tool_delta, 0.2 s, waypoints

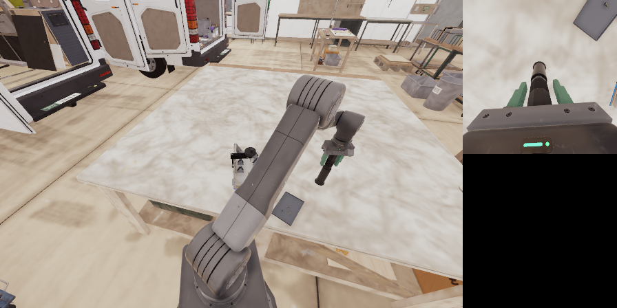R 459 595 574, 0 100 0, -100 0 5, 54. Base. Camera 736, 0 68 73, 100 0 0

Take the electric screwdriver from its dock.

R500500501500501499446 B500500500
